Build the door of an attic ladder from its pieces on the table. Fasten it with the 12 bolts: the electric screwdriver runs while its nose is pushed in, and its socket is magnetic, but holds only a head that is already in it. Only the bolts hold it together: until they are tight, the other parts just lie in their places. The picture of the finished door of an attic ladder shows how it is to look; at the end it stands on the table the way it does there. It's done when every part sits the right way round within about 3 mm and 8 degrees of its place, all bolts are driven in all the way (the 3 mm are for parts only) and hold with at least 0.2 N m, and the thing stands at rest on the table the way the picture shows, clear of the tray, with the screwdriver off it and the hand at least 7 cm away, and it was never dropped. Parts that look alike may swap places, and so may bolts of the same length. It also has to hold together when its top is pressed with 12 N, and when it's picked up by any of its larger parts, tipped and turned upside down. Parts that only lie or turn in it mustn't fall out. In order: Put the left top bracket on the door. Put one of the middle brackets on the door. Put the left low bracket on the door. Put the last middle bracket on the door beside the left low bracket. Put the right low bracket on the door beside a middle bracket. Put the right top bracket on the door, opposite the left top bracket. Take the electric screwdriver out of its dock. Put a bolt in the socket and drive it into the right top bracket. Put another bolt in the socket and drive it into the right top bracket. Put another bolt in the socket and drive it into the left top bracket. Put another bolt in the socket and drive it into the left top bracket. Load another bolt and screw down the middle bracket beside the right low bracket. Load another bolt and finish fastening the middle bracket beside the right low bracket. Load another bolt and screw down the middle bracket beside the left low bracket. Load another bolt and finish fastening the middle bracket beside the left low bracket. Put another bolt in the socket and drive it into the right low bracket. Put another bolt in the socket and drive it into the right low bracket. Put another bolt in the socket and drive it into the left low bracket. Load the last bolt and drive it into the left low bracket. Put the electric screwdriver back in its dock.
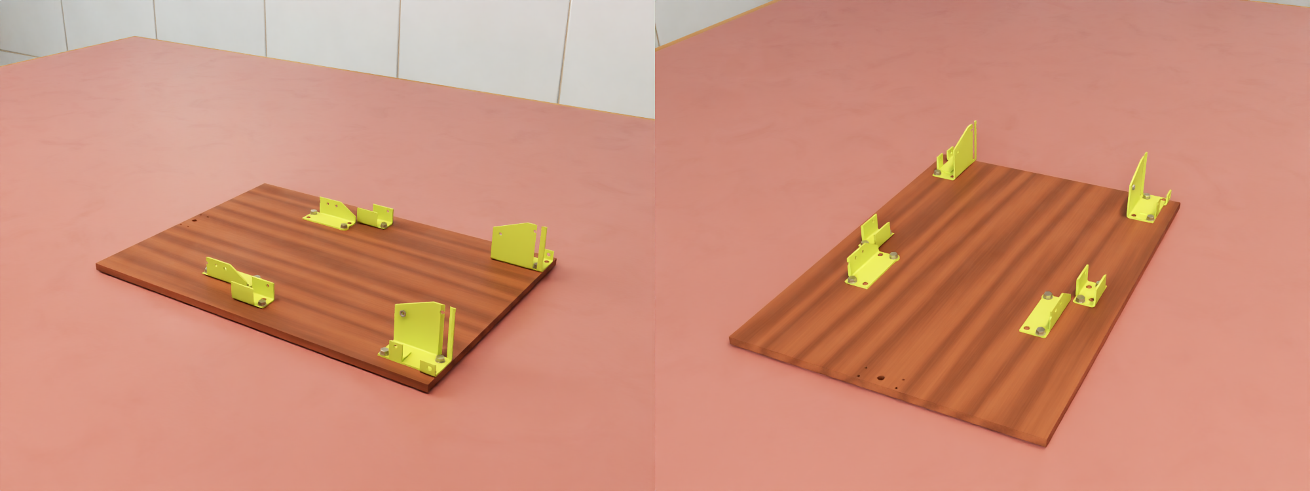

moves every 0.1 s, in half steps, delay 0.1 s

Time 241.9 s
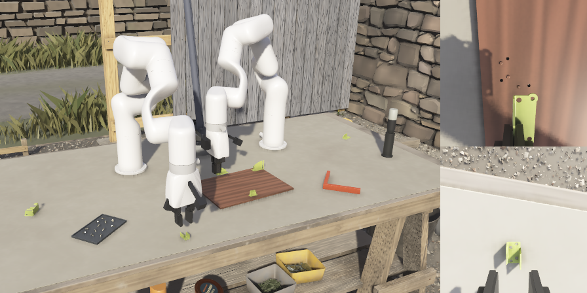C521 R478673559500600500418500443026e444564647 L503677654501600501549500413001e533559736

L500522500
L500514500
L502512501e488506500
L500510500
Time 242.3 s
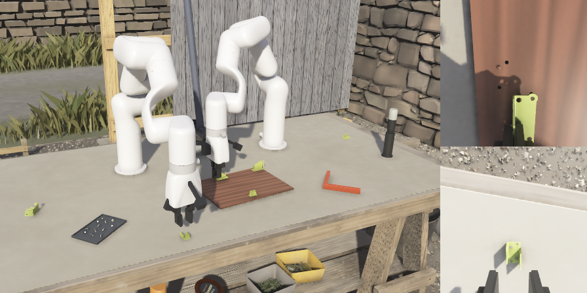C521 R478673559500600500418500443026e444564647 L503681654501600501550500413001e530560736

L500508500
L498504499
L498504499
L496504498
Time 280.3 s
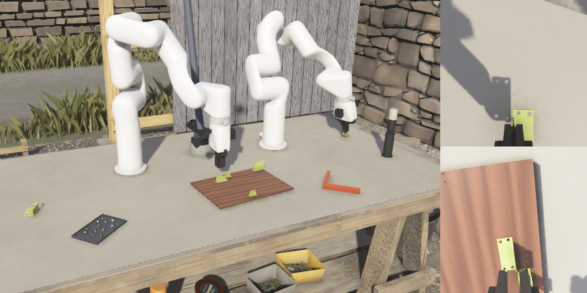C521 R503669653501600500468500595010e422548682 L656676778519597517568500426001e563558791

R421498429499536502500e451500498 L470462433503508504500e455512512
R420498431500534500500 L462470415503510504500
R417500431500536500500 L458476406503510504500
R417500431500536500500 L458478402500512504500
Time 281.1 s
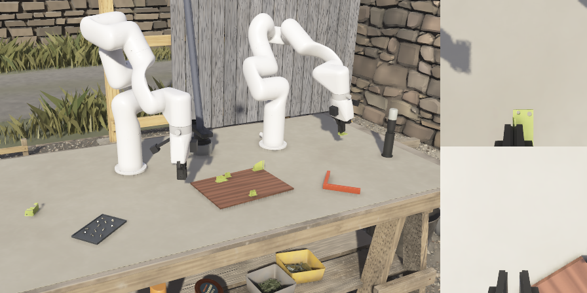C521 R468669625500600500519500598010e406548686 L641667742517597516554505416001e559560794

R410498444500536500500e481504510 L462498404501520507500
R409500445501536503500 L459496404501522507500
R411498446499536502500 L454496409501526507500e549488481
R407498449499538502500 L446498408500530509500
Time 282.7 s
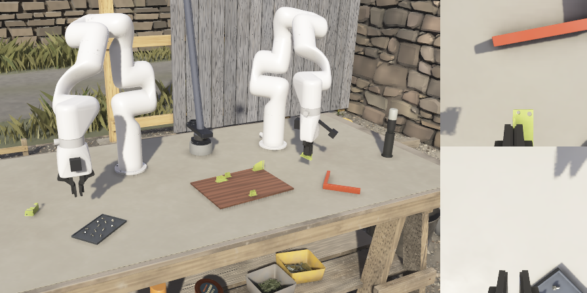C521 R386668592501600500595499530010e411548676 L588666671502600506441506419001e581549758

R397500484499536502500 L426500427491564511500
R400500486500534500500 L429500431491564511500
R404504488500532500500 L428502433490568510500
R415512488500528500500 L425500433488570509500
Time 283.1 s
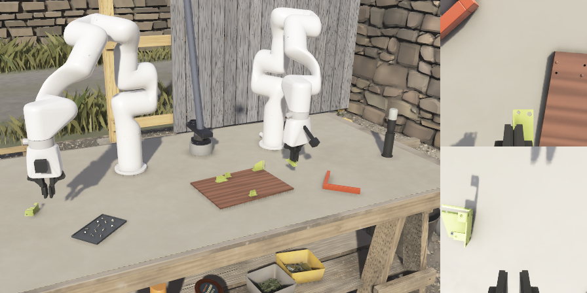C521 R365668589501600500600499506010e417551662 L572666657496600501411497455001e573548745

R434520491500522500500 L425502438489572508500
R457524495499514502500 L426500439487570507500
R478526499499508502500 L424502440486572508500
R491520500 L424500440484572507500
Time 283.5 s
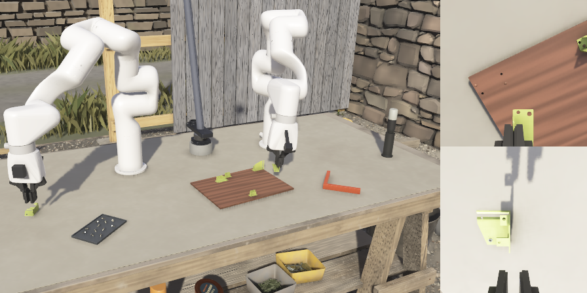C521 R355672587500600500600500494010e418556651 L555666644490599497401490507001e561550736

R498510499 L427500446484568505500
L427498446482570504500
L428498449482570504500e464518471
L434498450482566504500
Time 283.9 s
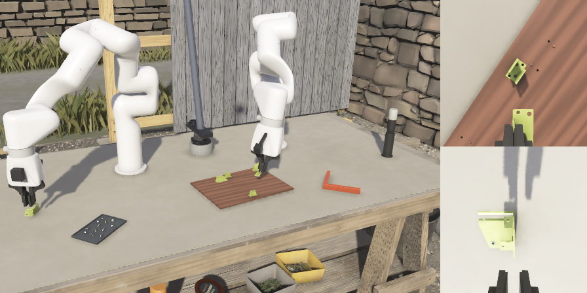C521 R354674587500600499600500494010e418557650 L540666633484598492417491554001e553553729

L435500453482564504500
L441506458483556502500
L456516469486544501500
L472522480490528501500
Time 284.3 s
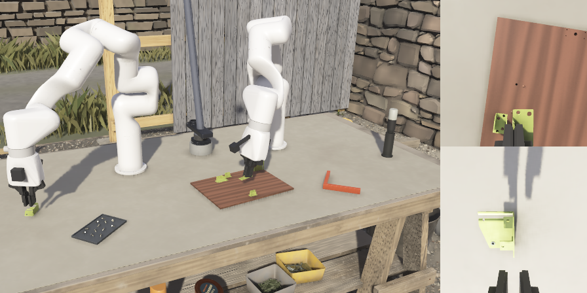C521 R354674587500600499600500494010e418556650 L528667624478597488445498584001e548557723

L490522490496514500500
L494516494
hold
L502502501
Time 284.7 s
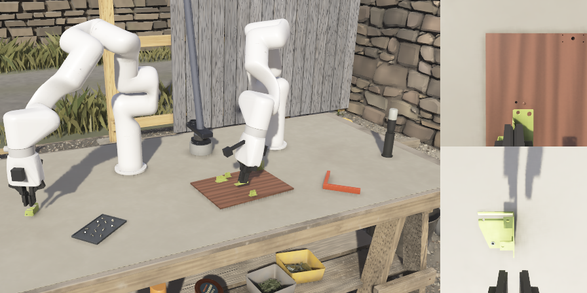C521 R354674587500600499600500494010e418556650 L526671623478597488451500587001e547559720

hold
hold
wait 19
L500504500
L500512500499500502500
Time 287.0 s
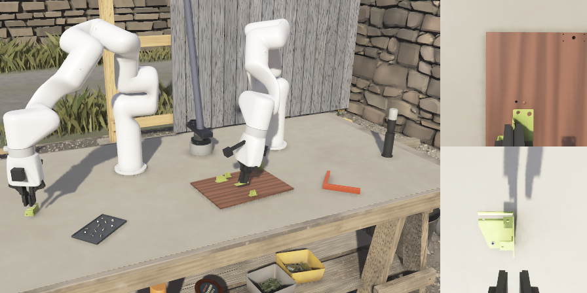C521 R354674587500600499600500494010e418556650 L526671623478597488451500587001e547559720

L500522500
L500530500497502501500
L500532500
L503528499
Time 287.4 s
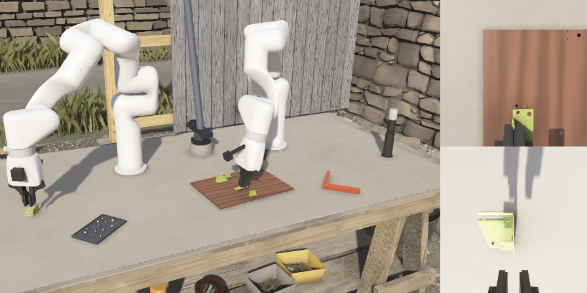C521 R354674587500600499600500494010e418556650 L526676623477596487451500587001e546561718

L501520498
L499514497
L498514499
L500510500
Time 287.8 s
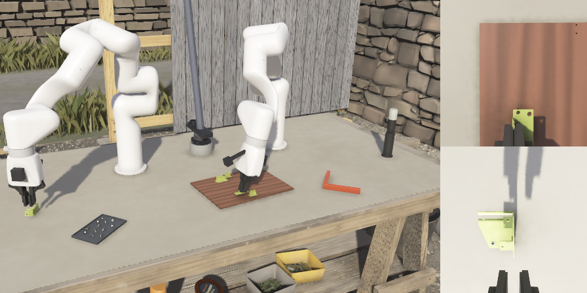C521 R354674587500600499600500494010e418556650 L526680623477596487451500587001e545562715

L500506500
L502504501
L501506503
L502504501
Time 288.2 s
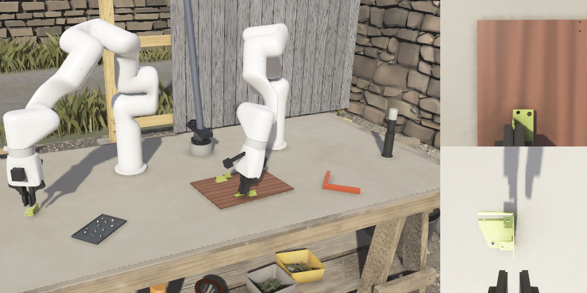C521 R354674587500600499600500494010e418556650 L526681623477596487451500587001e545563715

hold
L501504503
hold
L501504503
L499506502
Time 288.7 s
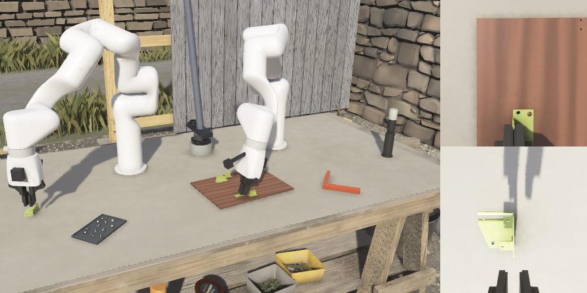C521 R354674587500600499600500494010e418556650 L526682623477596486451501587001e545563715

hold
hold
hold
hold
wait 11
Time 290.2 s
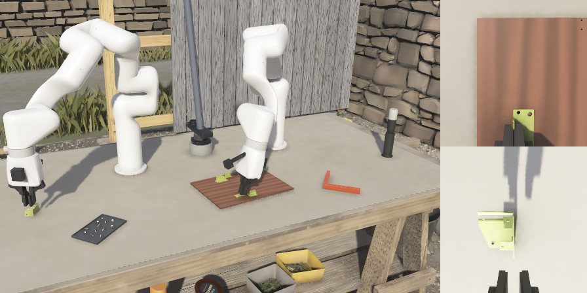C521 R354674587500600499600500494010e418556650 L526682623477596487451500587001e545563715

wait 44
R500504500 L501506503500500500514
R500510500 L501506503500500500504
R501520503
R501528503
R501534503 L498498499
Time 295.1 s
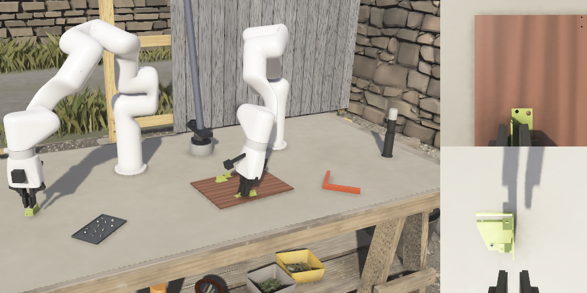C521 R354676588500600500600500494010e418558648 L526683623477596487451500587010e545563715

R501534498 L500494500
R498528499 L500486500
R500520500500500500500 L504474502e500490516
R500514500 L505462503
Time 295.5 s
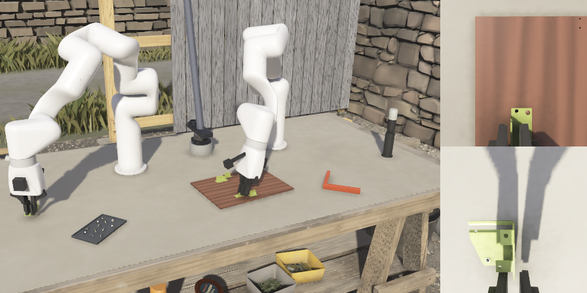C521 R354683587500600500600500494010e418560644 L527681623477596487451500587010e545562716

R500510500 L507454504
R501506498500500500490 L508456502
L504466502
L504480502
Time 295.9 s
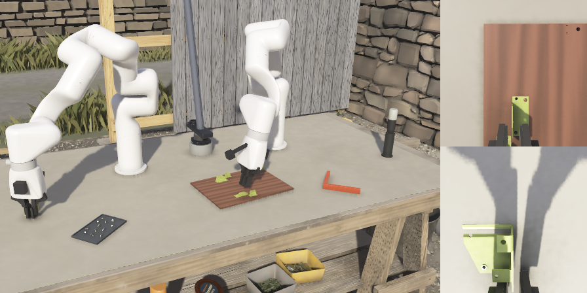C521 R354685587500600500600500494010e418561642 L528672624477596486451501587010e548558721

L501492503502500501500
L500498500
hold
hold
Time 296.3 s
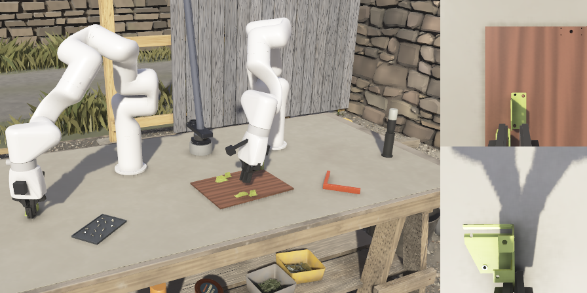C521 R354685587500600500600500494001e418561643 L528670624476596487451500587010e548558721

hold
hold
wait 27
R499498502 L499498502498502499500
R500494500 L500492504496510500500
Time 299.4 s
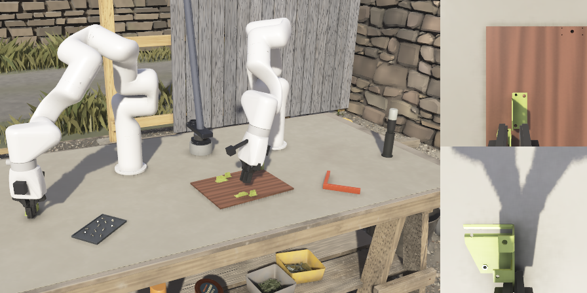C521 R354685588500600500600500494001e418561643 L528670624477596487451500587010e548558722

R500484500 L499484506494520499500
R503470499500498500500 L501474510489534499500
R512458500501492498500 L498464515485548498500
R530454499505482496500 L501458519480558498500
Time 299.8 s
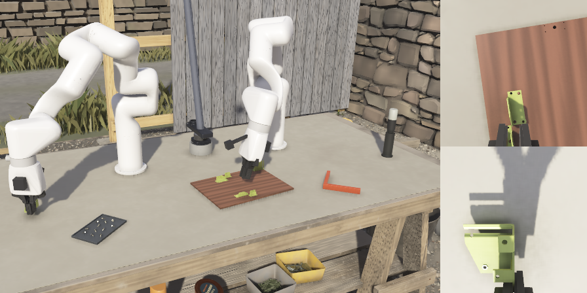C521 R355679588501600500600499496001e418558647 L528665626474595485473508596010e552555725

R550452496507468492500 L502452522476564498500
R573456497509454489500 L499450522474566497500
R591460497510442485500 L503450520475564495500
R602466497510434482500 L500452521473566494500
